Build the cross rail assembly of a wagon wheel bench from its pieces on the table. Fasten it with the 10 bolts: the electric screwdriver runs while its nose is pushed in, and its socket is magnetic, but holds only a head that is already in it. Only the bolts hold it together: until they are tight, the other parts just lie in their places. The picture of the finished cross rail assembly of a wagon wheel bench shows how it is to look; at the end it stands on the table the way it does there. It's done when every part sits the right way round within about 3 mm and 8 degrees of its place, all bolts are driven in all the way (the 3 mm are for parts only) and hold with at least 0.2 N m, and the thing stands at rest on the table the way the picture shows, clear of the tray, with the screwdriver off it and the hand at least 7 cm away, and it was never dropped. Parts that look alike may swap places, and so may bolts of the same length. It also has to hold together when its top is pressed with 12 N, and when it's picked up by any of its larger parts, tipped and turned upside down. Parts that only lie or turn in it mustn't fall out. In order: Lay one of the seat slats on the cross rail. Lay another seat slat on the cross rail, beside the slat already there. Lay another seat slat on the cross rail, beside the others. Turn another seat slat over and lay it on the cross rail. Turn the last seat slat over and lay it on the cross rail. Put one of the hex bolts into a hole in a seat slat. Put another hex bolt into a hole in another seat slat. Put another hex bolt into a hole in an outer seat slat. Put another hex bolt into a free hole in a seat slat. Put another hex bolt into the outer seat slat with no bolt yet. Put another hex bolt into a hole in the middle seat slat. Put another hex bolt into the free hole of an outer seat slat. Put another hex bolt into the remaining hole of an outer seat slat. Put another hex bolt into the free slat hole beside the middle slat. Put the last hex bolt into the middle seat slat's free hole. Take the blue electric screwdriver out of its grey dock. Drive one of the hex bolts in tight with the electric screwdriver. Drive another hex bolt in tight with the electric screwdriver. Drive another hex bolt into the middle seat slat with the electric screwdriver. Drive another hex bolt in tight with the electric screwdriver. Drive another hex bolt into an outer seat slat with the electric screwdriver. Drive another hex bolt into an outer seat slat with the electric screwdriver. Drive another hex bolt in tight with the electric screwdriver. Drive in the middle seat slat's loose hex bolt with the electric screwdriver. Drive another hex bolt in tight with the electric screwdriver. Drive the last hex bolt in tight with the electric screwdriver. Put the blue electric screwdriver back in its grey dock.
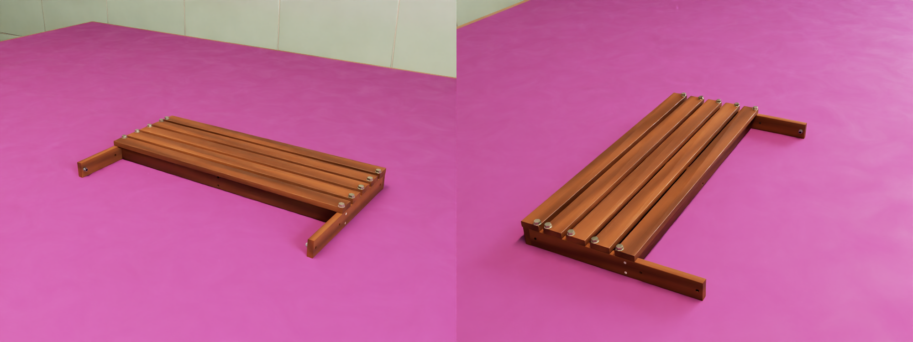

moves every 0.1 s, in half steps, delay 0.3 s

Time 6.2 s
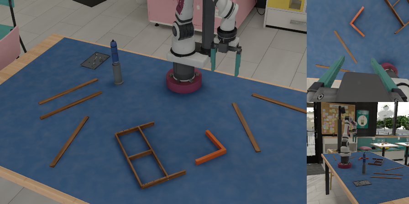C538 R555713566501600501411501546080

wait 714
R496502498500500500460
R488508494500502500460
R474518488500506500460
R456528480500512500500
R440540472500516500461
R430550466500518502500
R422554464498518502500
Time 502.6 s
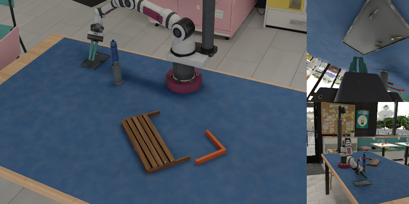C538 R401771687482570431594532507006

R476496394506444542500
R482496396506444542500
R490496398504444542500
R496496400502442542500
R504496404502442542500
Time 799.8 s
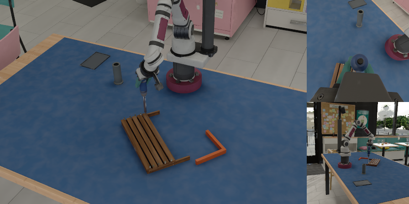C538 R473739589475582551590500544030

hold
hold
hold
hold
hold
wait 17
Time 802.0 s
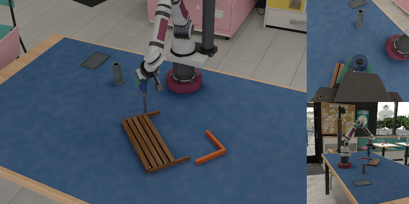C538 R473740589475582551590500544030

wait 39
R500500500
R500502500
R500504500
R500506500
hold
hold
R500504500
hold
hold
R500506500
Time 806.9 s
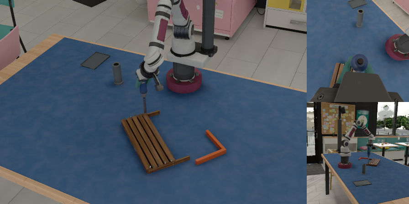C538 R473740589475582551590500544030

hold
hold
hold
hold
R500506500
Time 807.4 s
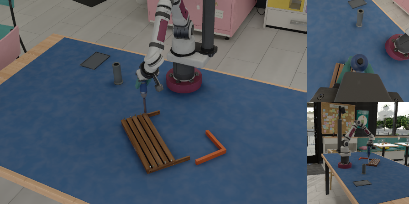C538 R473740589475582552590500544030

hold
hold
hold
hold
R500506500
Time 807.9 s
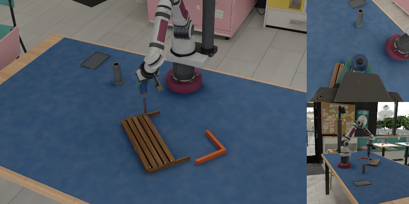C538 R473741589475582552590500544030

hold
hold
hold
R500506500
hold
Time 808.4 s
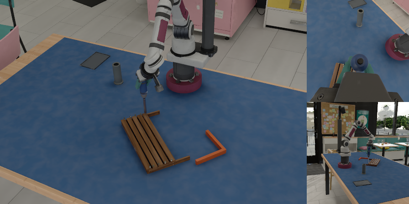C538 R473741589475582552590500544030

hold
hold
R500506500
hold
hold
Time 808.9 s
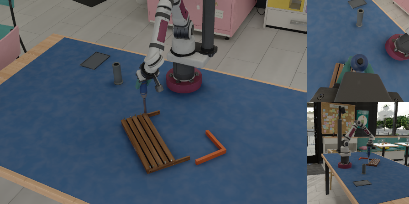C538 R473741589475582552590500544030

hold
R500506500
hold
hold
hold
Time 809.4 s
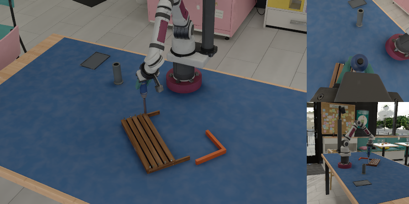C538 R473741589475582552590500544030

R500506500
hold
hold
hold
R500506502
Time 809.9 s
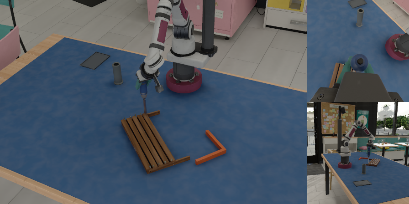C538 R473741589475582552590500544030

hold
hold
hold
R500506500
hold
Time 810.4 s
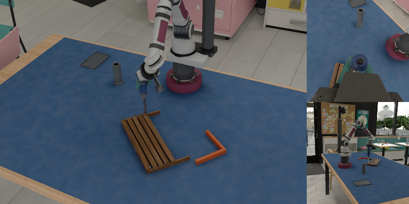C538 R473741589475582551590500545030

hold
hold
hold
R500506500
hold
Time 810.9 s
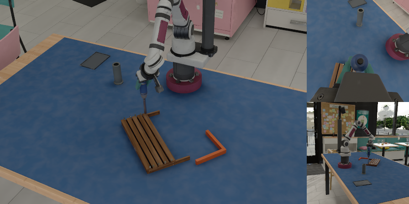C538 R473742589475582552590500544030

hold
hold
hold
hold
hold
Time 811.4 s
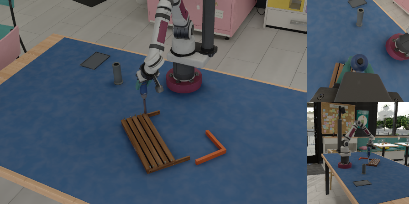C538 R473742589475582552590500544030

hold
hold
hold
hold
hold
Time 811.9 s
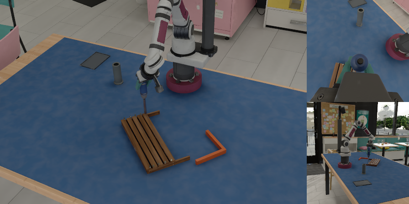C538 R473742589475582552590500545030

hold
hold
hold
hold
hold
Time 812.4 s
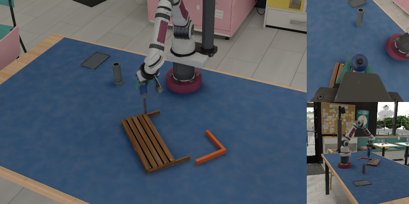C538 R473742589475582552590500545030

hold
hold
hold
hold
hold
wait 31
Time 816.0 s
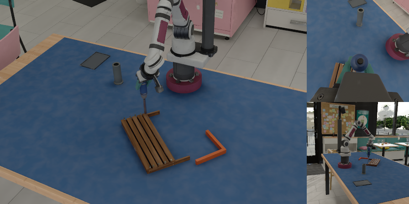C538 R473742589475582552590500544030

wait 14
R500502500
R502496500
R514494492504500510500
R530498482512500524500
R540500478516500532500
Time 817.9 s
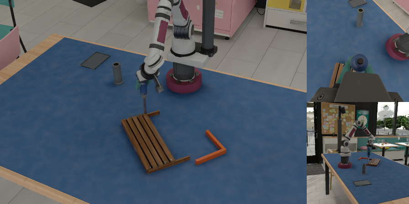C538 R473741589474581552590500544030

R542504476516500532500
R542506476516500530500
R542510476516500530500
R536508480512500526500
R526506486508500520500
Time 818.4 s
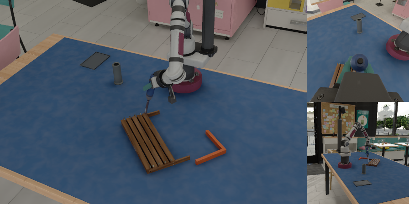C538 R483741584453562563587518546030

R512496494504500510500
R504484498
R496482502500498496500
R488486504498494492500
R476488508496488486500
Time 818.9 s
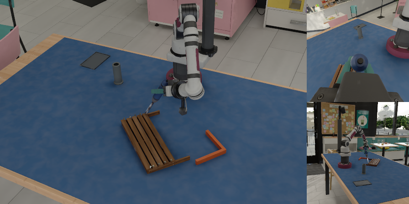C538 R489741581445550567583528548030

R466490512492484480500
R458490514492480474500
R454490516492478470500
R450490514490476470500
R450492512490478470500
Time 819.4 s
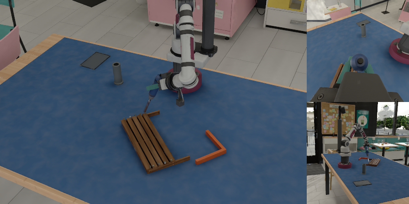C538 R481738583446562557581518557030

R452496510490478472500
R456498508492480476500
R466498506494484482500
R478498504496490488500
R488498502
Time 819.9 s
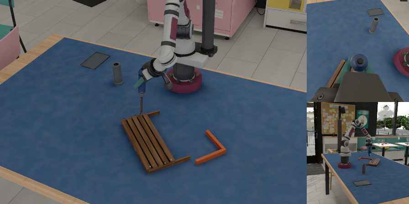C538 R468737586456581540570502572030

hold
hold
hold
hold
hold
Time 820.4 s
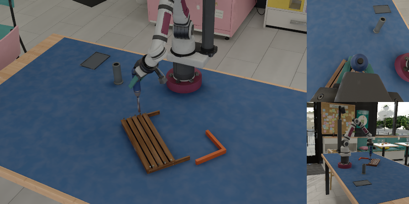C538 R465737587458582538567501574030

hold
hold
hold
hold
hold
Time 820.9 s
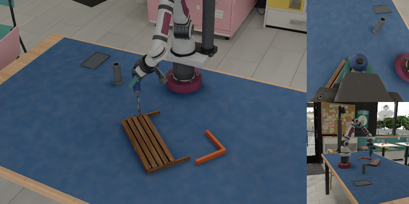C538 R465737587458582538567501574030

hold
hold
hold
hold
hold
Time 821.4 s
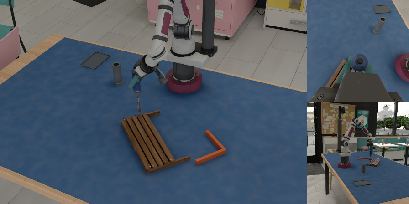C538 R465737587458582538567501574030

hold
hold
hold
hold
hold
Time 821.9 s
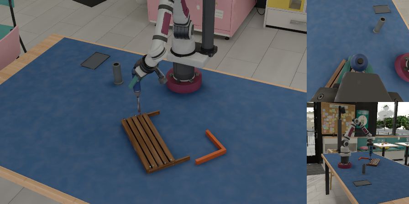C538 R465737587458582538567501574030

hold
hold
hold
hold
hold
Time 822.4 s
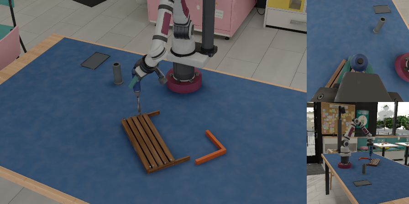C538 R465737587458582538567501574030

hold
hold
hold
hold
hold
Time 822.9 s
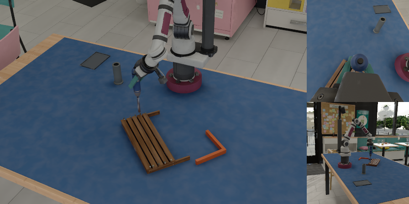C538 R465737587458582538567501574030

hold
hold
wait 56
R502498500500506500500
R504498502500516500500
R504498504500526500500
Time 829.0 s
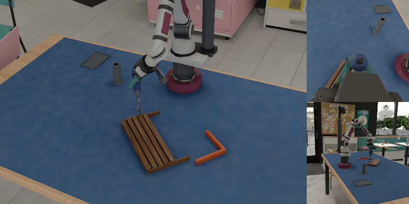C538 R465737587458582538567501574030

R504500504500528500500
R504500504500530500500
R504498504500528500500
R504498504500522500500
hold
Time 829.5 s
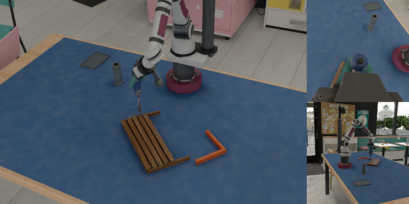C538 R466737587467583546582500558030

hold
R500498498500500500500
hold
hold
hold
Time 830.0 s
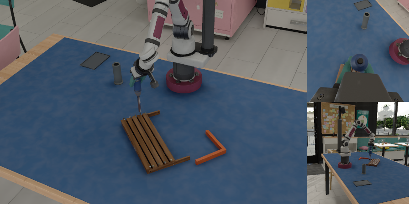C538 R467737588472583549587500549030

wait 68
R500500500
R502502498
R504506494
hold
R500502498
R500502500
R500502500
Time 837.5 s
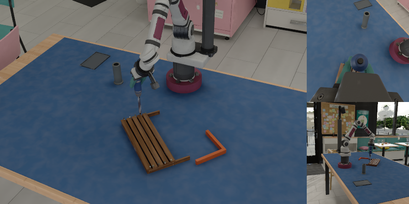C538 R467738587472582549587500549030

R500502498
R500504500
R500504500
R500502500
hold
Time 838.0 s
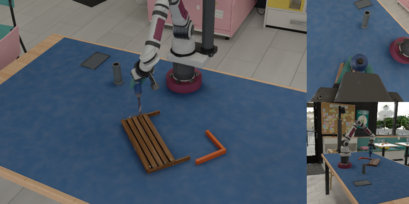C538 R467739587472583549587500549030

hold
hold
hold
hold
hold
